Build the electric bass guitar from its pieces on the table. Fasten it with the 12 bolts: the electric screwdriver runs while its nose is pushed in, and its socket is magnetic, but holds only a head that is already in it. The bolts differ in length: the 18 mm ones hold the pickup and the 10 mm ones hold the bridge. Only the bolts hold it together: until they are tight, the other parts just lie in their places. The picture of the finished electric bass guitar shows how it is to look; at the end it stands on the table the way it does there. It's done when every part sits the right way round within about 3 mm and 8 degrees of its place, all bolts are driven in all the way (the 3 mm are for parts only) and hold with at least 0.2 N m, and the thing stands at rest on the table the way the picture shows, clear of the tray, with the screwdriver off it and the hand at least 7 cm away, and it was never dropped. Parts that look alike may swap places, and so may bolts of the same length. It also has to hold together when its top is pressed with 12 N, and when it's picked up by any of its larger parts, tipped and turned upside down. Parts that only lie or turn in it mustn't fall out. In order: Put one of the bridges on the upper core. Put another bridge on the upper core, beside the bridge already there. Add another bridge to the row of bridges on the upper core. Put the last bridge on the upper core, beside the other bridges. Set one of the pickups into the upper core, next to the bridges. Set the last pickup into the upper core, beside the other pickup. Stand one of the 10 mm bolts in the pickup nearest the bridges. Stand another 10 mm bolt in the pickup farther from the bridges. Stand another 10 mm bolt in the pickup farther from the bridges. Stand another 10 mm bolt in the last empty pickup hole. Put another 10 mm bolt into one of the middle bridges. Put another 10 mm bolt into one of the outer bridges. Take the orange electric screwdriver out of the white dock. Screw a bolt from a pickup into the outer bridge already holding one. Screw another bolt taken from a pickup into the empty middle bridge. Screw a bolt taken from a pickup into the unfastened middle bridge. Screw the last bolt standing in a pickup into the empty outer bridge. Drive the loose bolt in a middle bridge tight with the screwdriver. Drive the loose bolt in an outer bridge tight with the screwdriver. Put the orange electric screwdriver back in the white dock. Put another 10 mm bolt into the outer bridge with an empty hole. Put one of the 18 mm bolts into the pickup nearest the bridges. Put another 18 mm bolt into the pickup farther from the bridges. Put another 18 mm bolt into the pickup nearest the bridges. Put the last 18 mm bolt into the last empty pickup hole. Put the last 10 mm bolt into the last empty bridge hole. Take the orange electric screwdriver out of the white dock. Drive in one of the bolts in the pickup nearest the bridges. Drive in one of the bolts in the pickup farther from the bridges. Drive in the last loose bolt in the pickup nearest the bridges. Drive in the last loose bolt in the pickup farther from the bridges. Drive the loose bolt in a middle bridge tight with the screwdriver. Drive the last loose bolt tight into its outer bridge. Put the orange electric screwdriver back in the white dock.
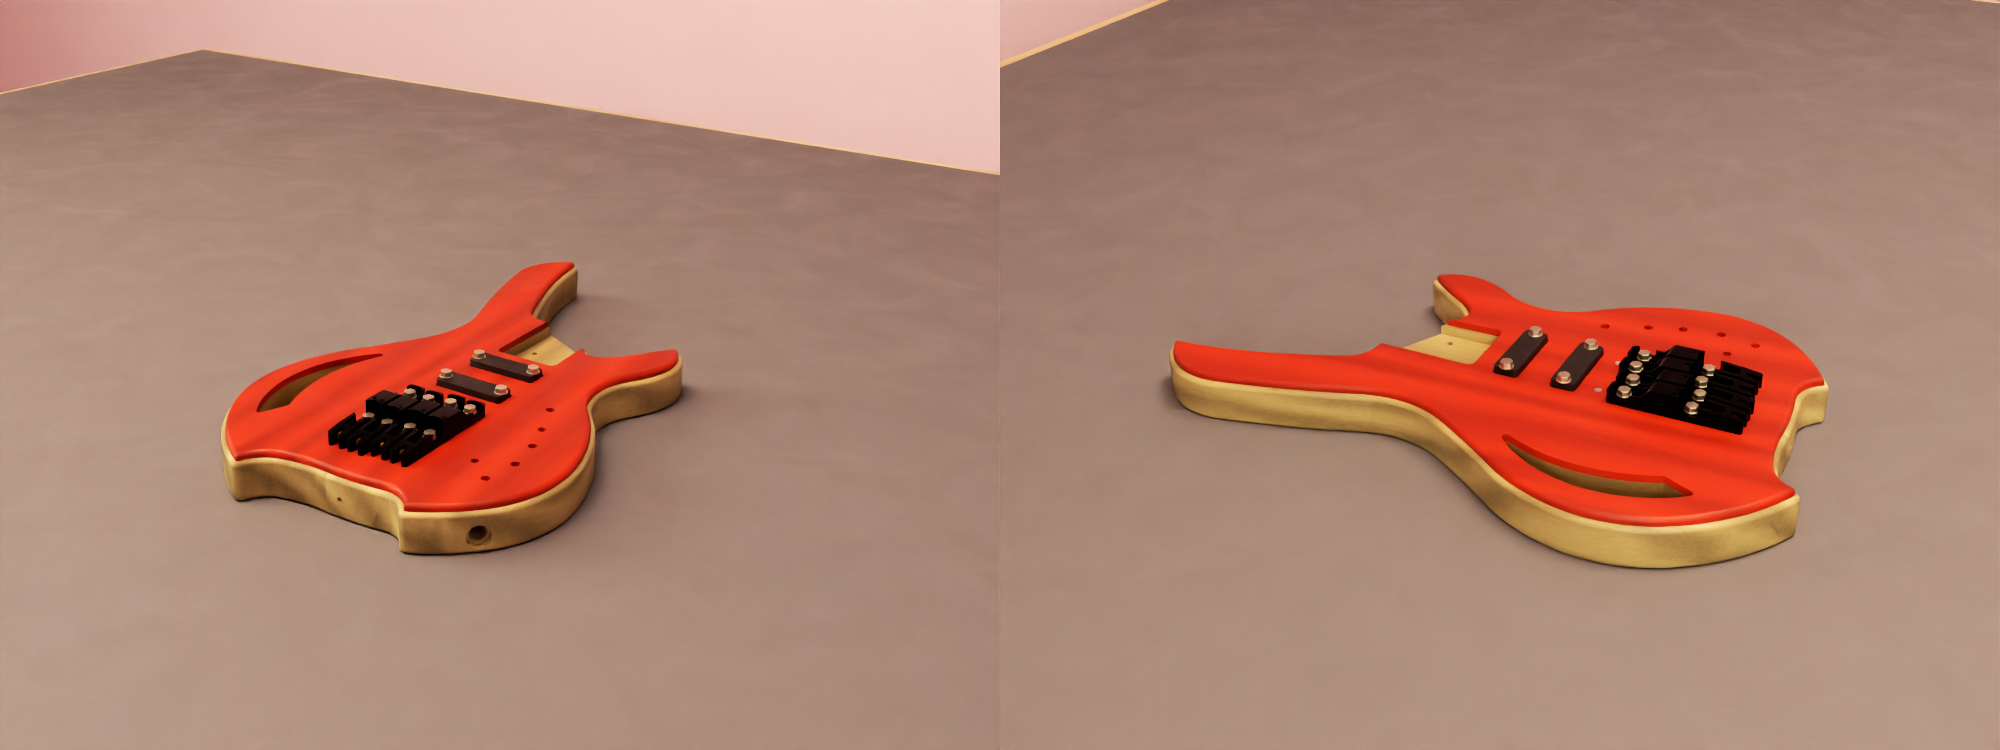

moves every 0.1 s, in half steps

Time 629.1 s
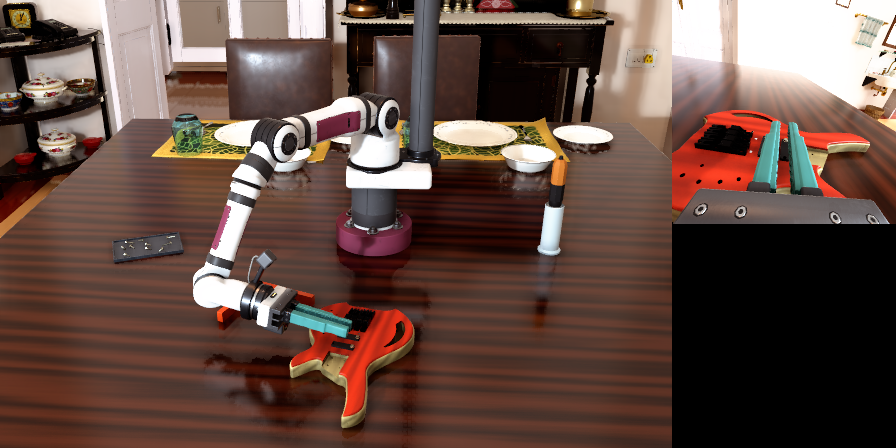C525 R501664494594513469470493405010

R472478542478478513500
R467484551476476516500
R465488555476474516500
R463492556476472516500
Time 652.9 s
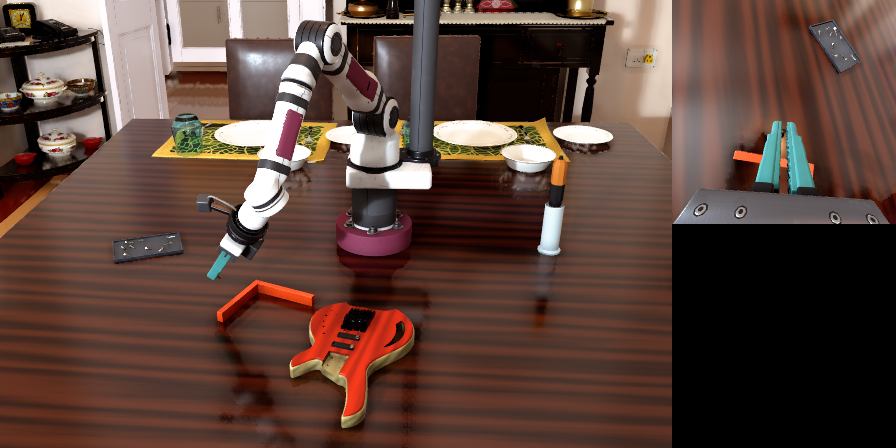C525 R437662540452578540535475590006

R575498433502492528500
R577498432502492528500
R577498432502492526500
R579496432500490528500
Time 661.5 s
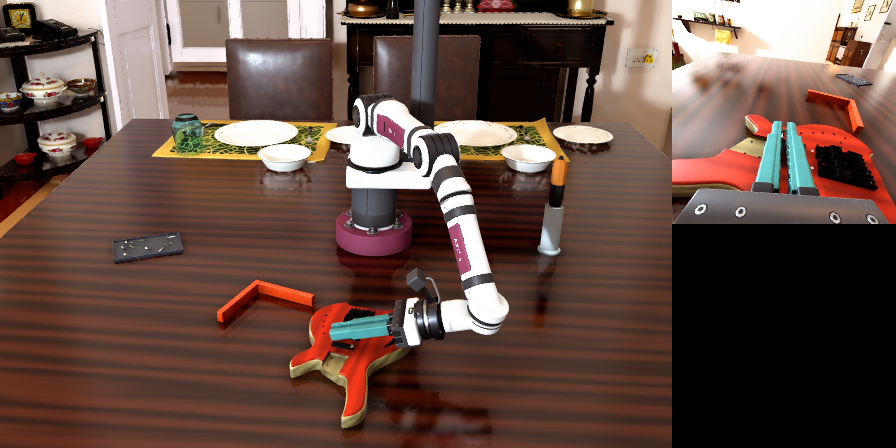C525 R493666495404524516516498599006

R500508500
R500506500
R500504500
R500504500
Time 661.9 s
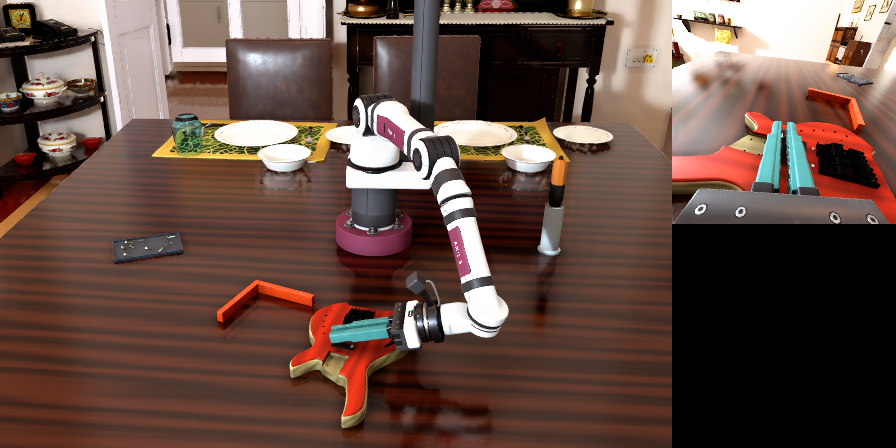C525 R493667495404524516516498599006

hold
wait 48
R500502500
R500504500
R500504500
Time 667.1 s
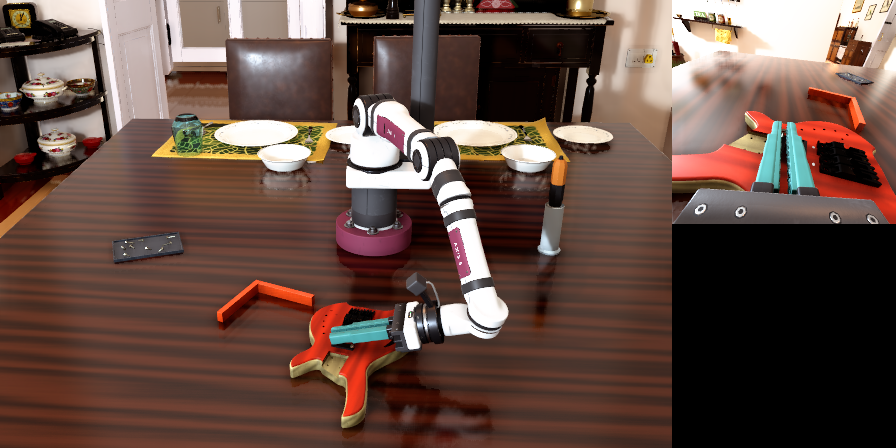C525 R493668495404524516516498599006

R500504500
R500506500
hold
hold
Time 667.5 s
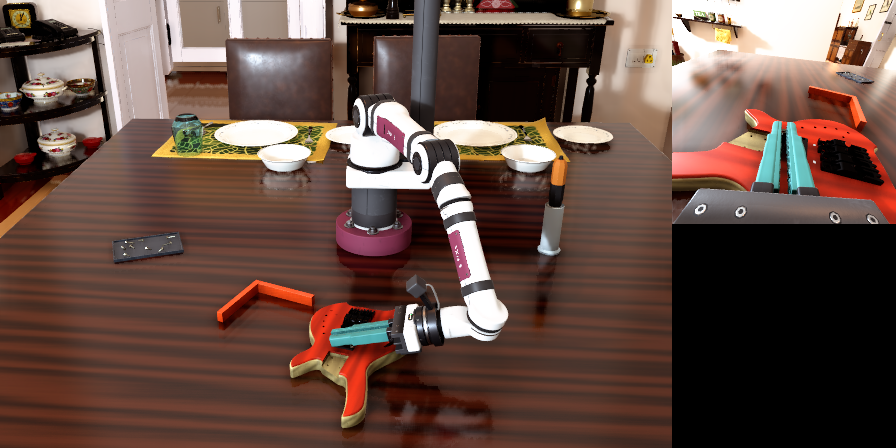C525 R493669495404524516516498599006

hold
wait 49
R500502500500500500504
hold
R500500500
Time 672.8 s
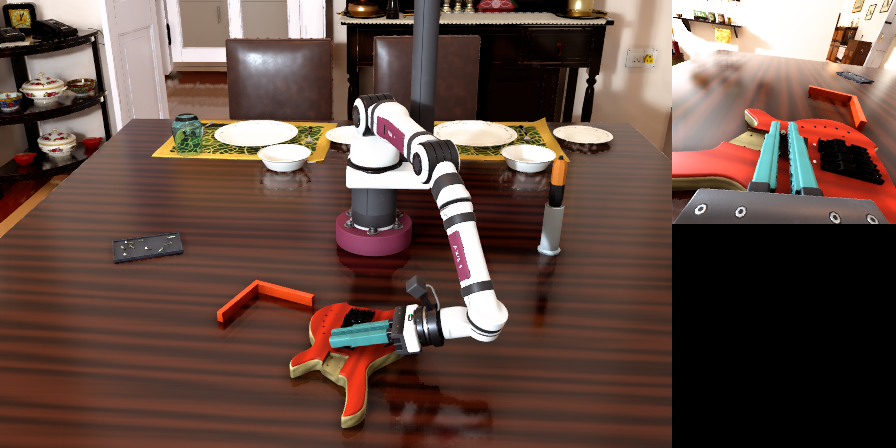C525 R493669495404524516516498599010

hold
hold
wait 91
R500496500
R498486500
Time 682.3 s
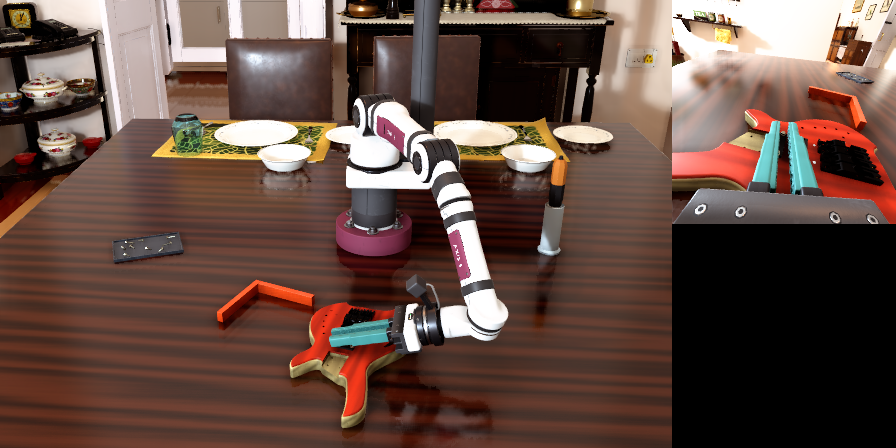C525 R493668495404524516516498599010

R490476503502502498500
R475470510503506492500
R454472521504510485505
R436478535507514479500
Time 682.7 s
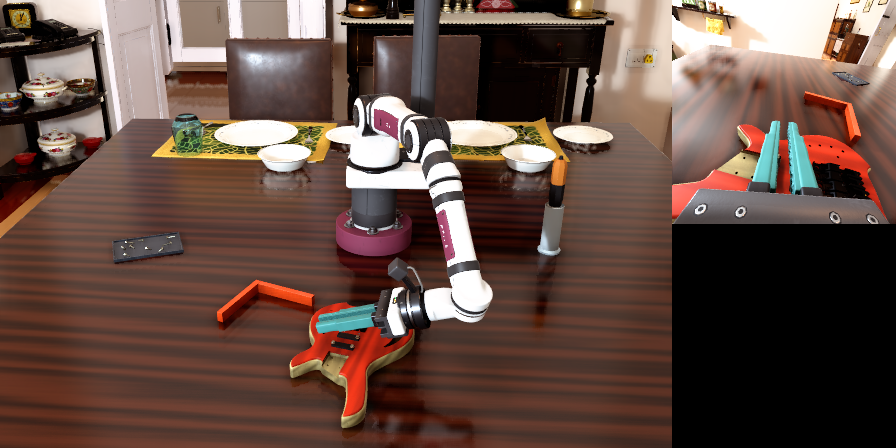C525 R486663498407531521520495598011

R424484551506516473500
R420490560506516469497
R416496564504516469500
R417500566504516469500
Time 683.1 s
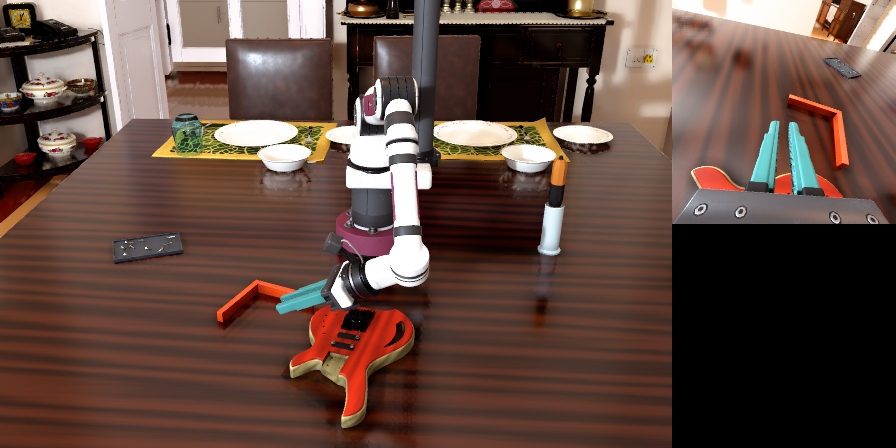C525 R469661511419549532529486595012

R417502566501514467500
R416502564501512467500
R414504565499510468500
R417504566499510468500
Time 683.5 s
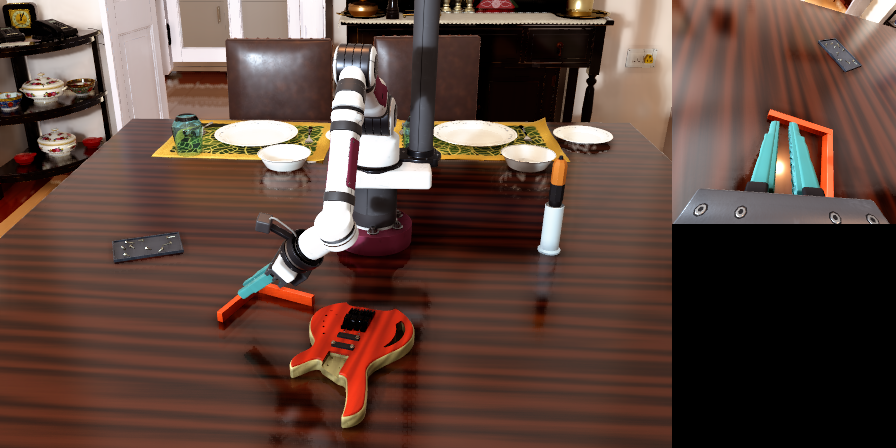C525 R454662523433565537532479593012

R419504566498510470500
R419504568498508470500
R421504570496508472500
R422504574494508473500
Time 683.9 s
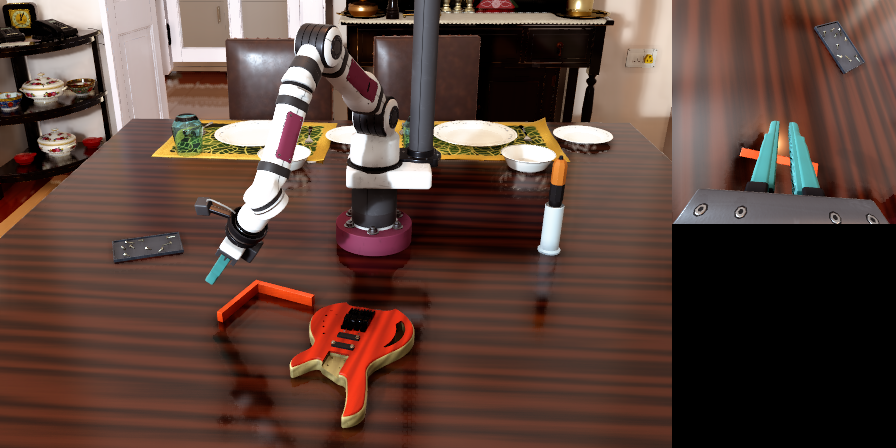C525 R436663539454580539533474591012

R424504574494506473500
R426504575494506475500
R428502575493506477500
R430502577491506477500
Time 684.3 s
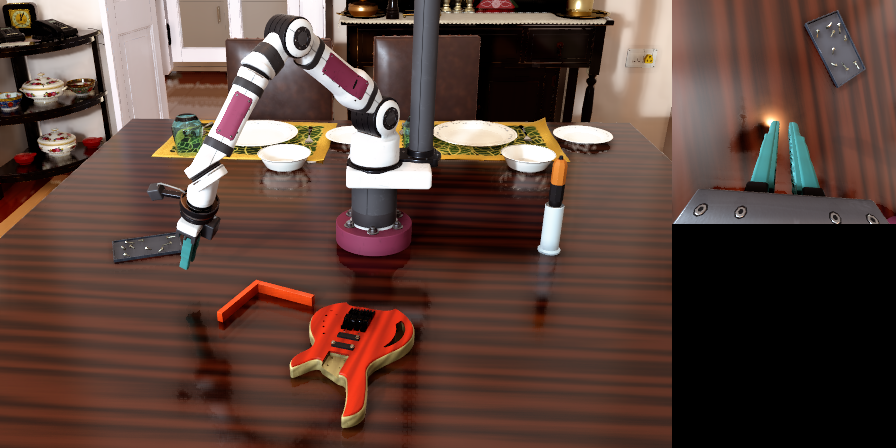C525 R421664555472589536532473591012

R430502579491504479500
R431504581489504481500
R430504579489502481500
R428506579489502481500
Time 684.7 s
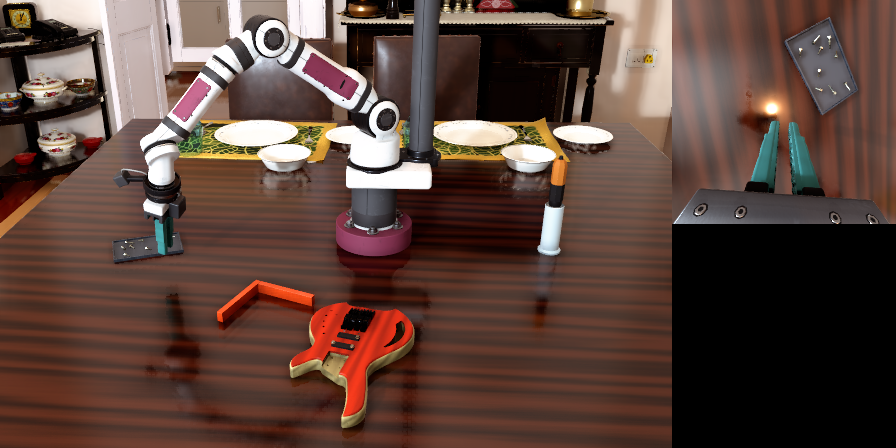C525 R407664571488595529531476592012

R432510576490502483500
R438514574488502486500
R447516568488502488500
R456520561488502490500
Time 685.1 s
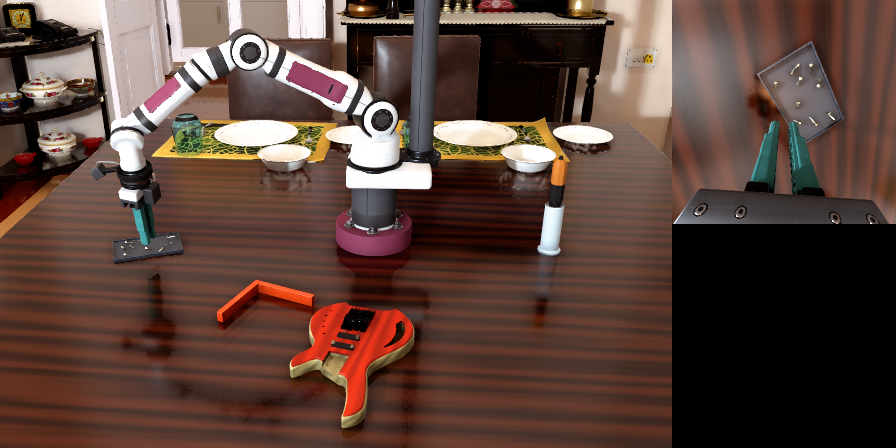C525 R395667586499598520530481593012

R465522549491500491500
R473524538491500495500
R484524527493500497500
R492522515
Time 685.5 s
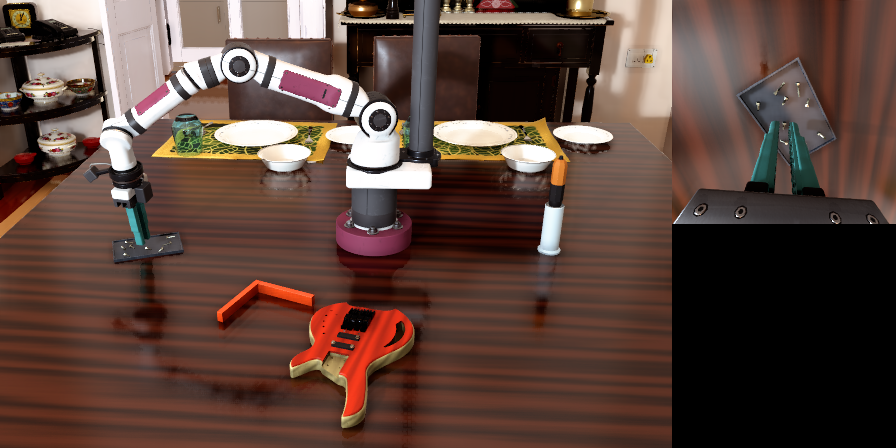C525 R390672593504599514530485594012

R495516507
R498508500
hold
hold
hold
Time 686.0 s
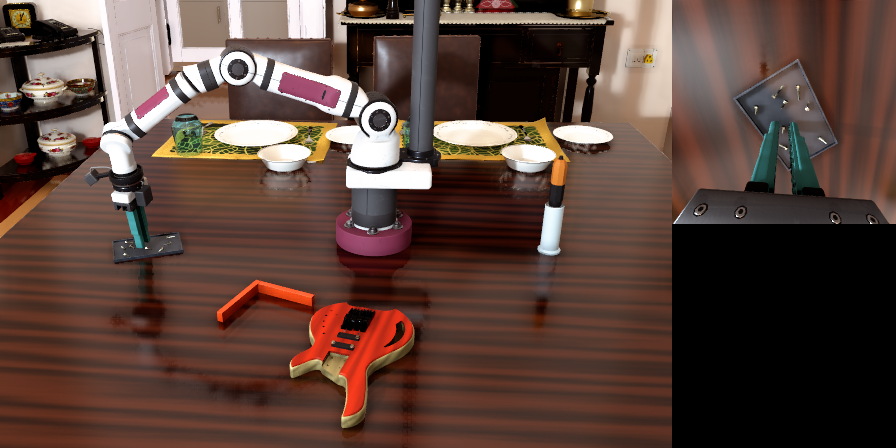C525 R390673594503599515530485594012

hold
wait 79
R500502502500498500500
R502506502500496498500
R502510502500496498500
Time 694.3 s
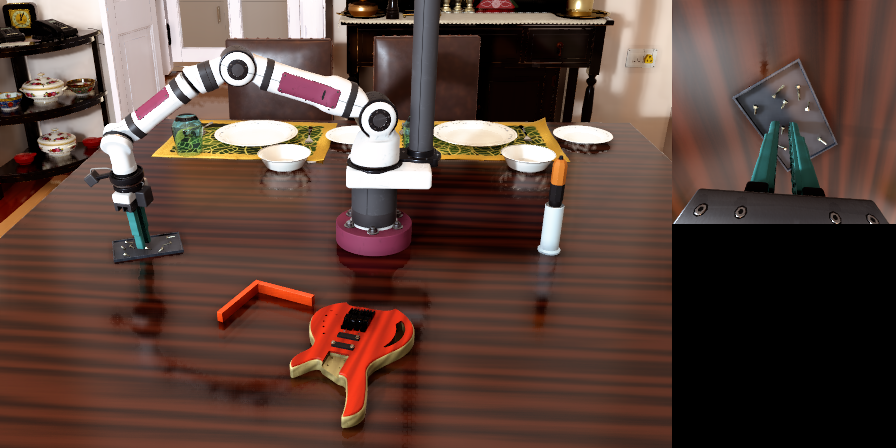C525 R390674594504599515528485595012

R500512500
R500512500
R500510500498500502496
hold
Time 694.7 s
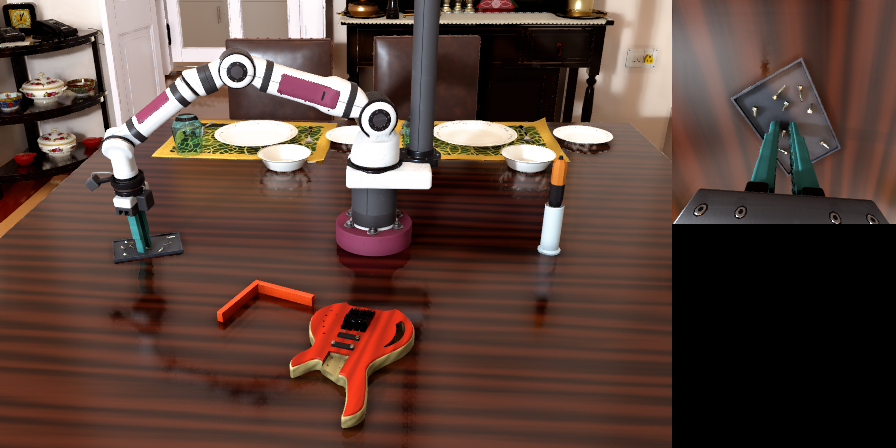C525 R390676594503599514528486595012

R500502500500500500500
R500504502502500498497
R500502500
R500502500500500500500
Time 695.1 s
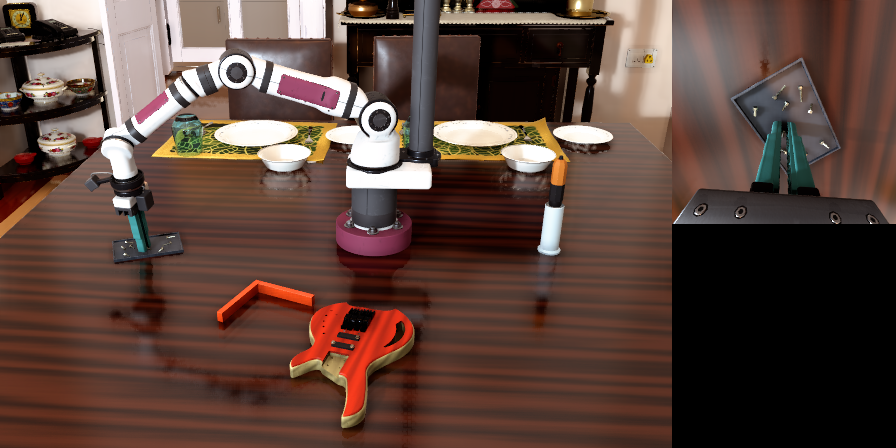C525 R390676594504599514527485595006

R500502500500500502497
hold
R500502500500500500500
hold
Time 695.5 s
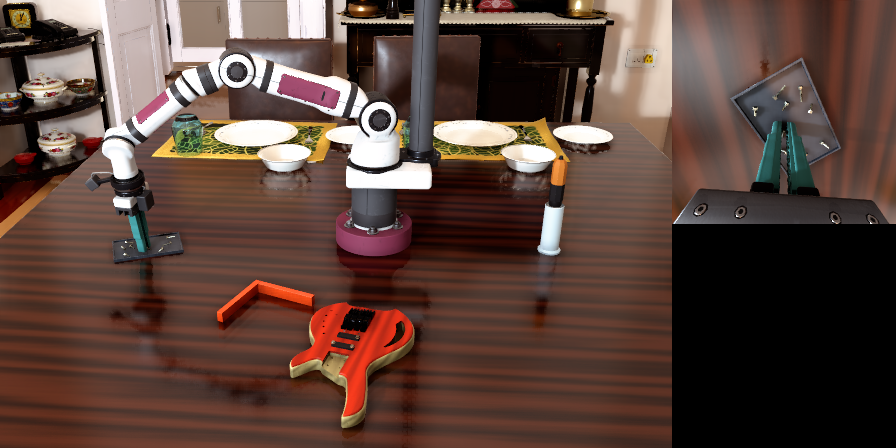C525 R390676594503599514527485595006

hold
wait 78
R500498500
R500488500
R503474493502500502500
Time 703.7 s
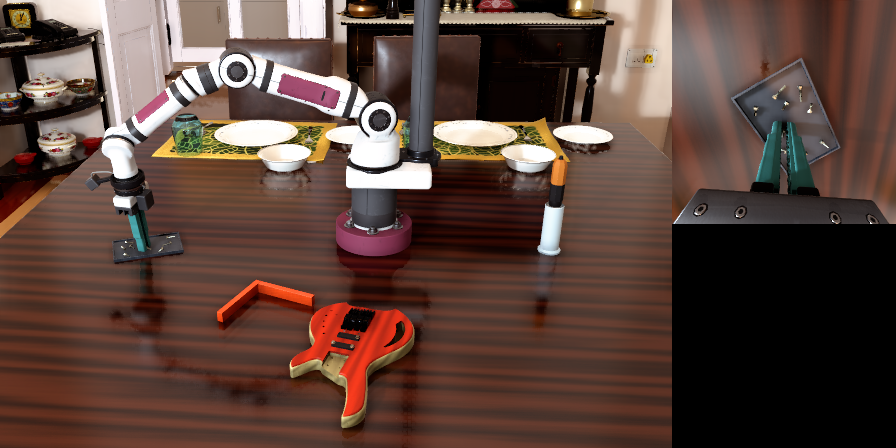C525 R390676594503599514527485595006

R512464482505500503500
R523460466509500505500
R537462450513502508500
R550470436516502512500
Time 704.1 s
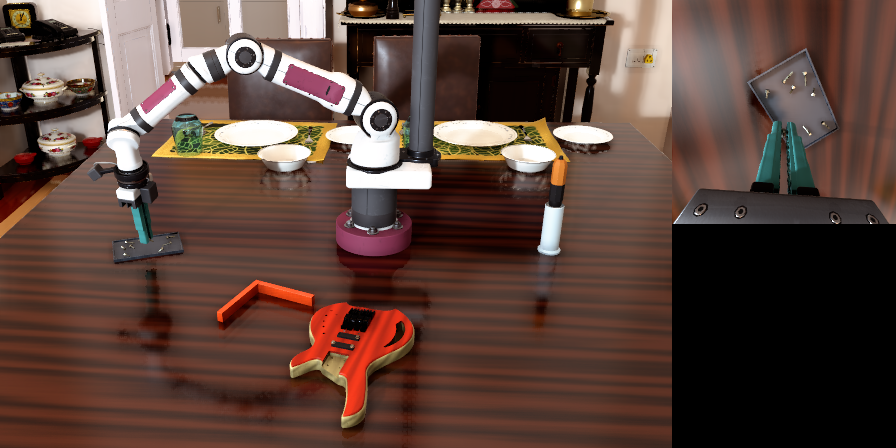C525 R395668587499598520529481594006

R561478429516500514500
R568482424516500516500
R570488423515500518500
R570492425515500518500
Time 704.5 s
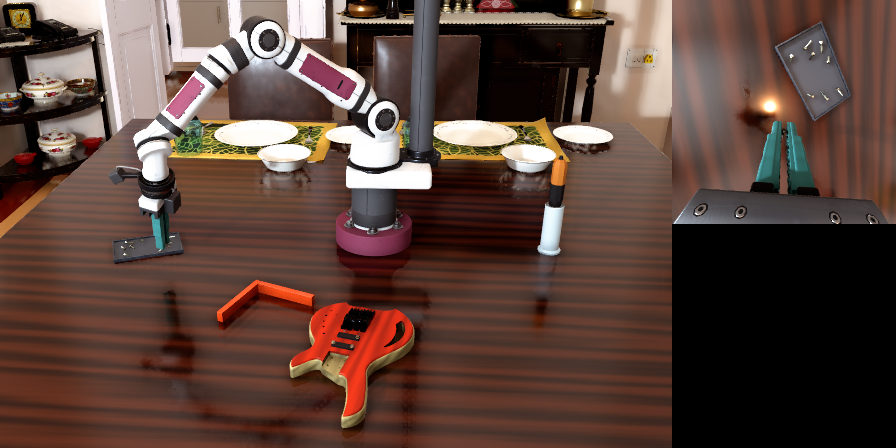C525 R408664572487594531531474591006

R572494427513500518500
R572496427513500518500
R570498425513500520500
R570500425511498523500
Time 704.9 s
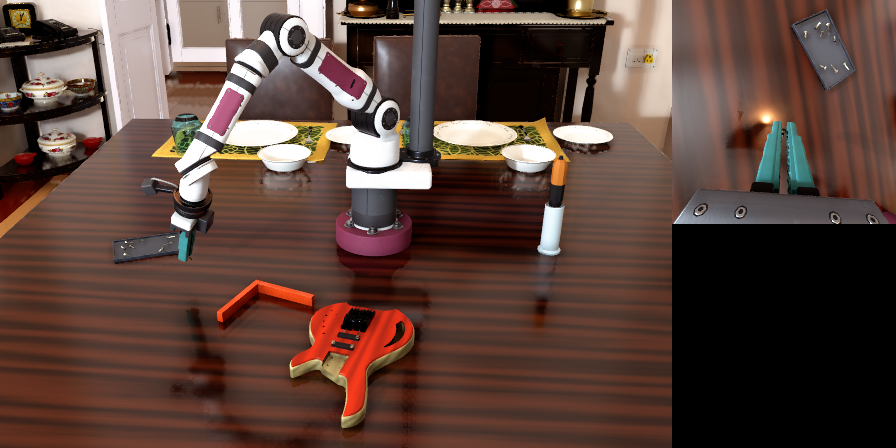C525 R422663557473587541535470589006

R572500427509498523500
R575498429510498525500
R577498430510496527500
R577498432508494527500
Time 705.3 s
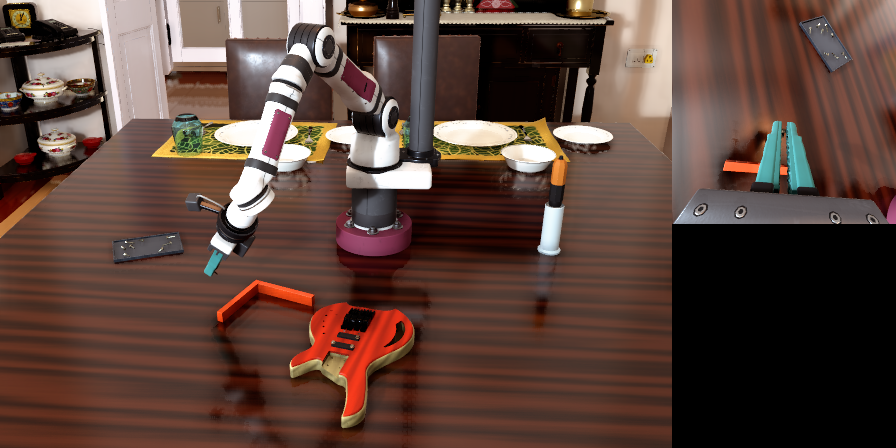C525 R438662542456577546539470587006

R580498434506496527500
R582498438504496528500
R584498440504496530500
R584498440504494530500
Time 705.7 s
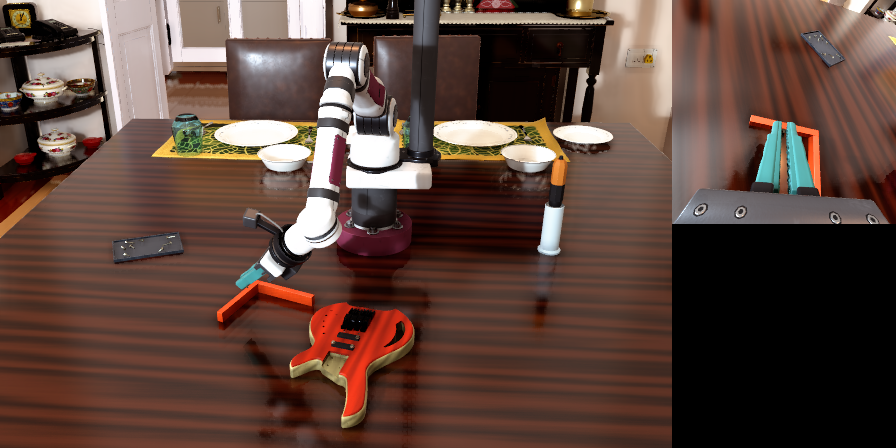C525 R454661529439564547541475588006

R587496441502494530500
R589496441502494530500
R588498439500492530500
R583502442500490530500
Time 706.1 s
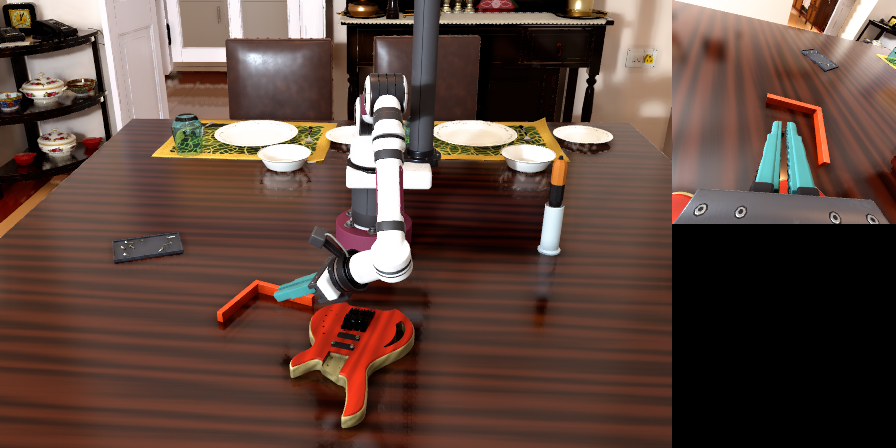C525 R470660518426550545542482589006

R580504448498488531500
R574506455498488527500
R567508462497488523500
R556510470497490519500
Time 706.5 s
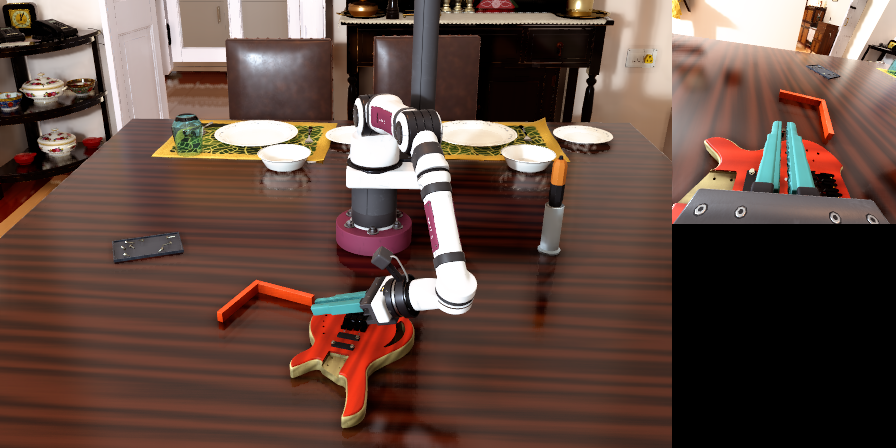C525 R487661506413532537536492593006

R546512479496492515500
R533514487495496511500
R519516493497498507500
R510512497498498502500
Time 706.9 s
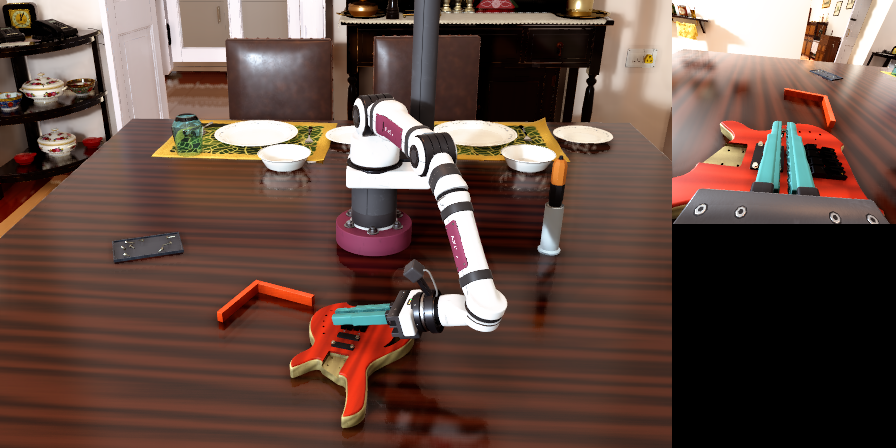C525 R494663503409525533533497594006

hold
R502502500
hold
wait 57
R500504498503500504500
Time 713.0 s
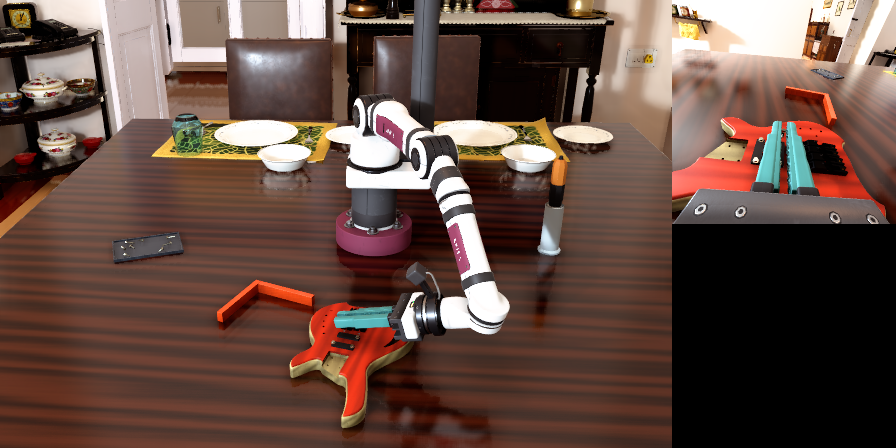C525 R495664503409526532533497594006

R501510496505500507500
R501512496
R500510498
R500508500
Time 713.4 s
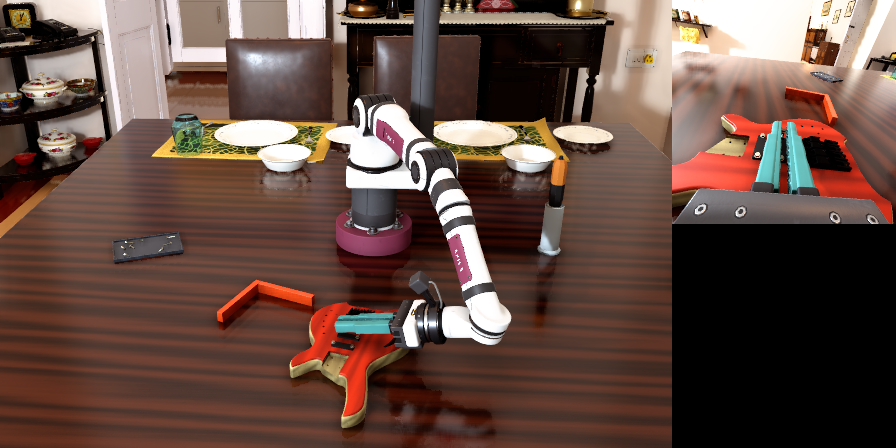C525 R495666502408522533533496594006

R500506500
R500504500
R500504500
hold
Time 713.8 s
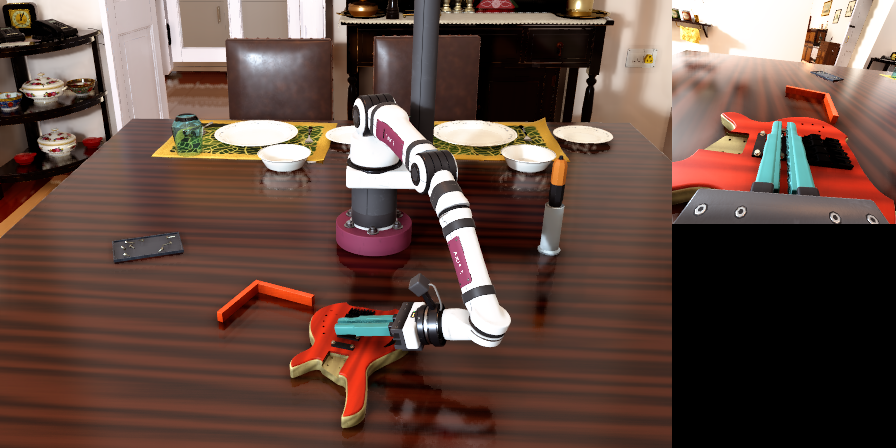C525 R495667502408522533533496594006

hold
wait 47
R500502500
hold
R500504500
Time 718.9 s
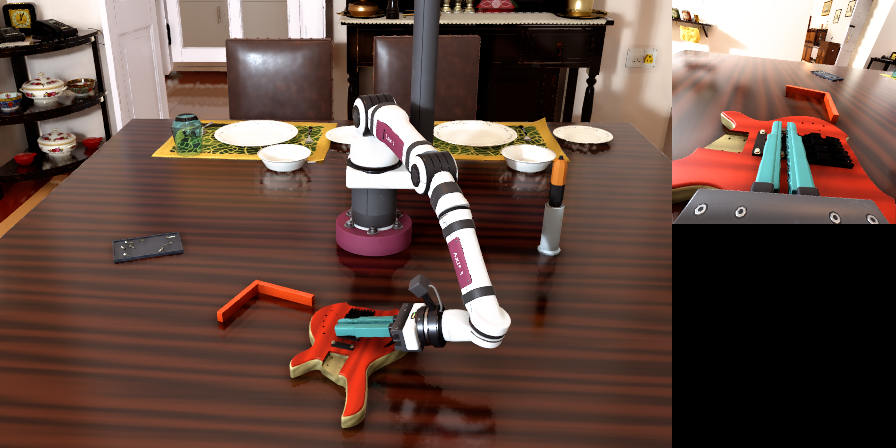C525 R495668502408522533533496594006

R500504500
R500504500
R500504500
hold
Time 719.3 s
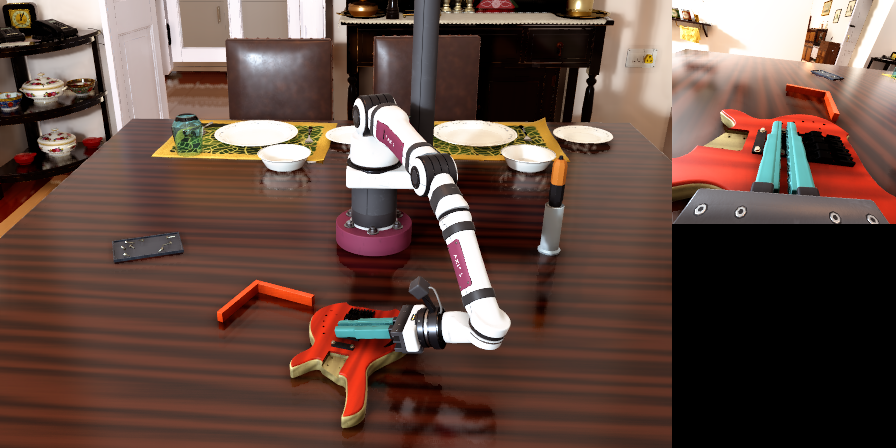C525 R495669502408522533533496594006

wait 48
R500500500500500500504
hold
hold
hold
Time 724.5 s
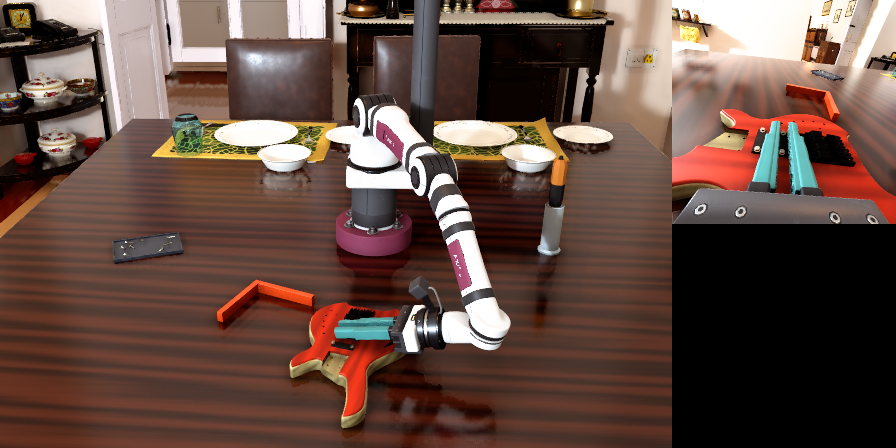C525 R495669502408522533533496594010

hold
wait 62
R500496500
R500488500
R492478501502502498500
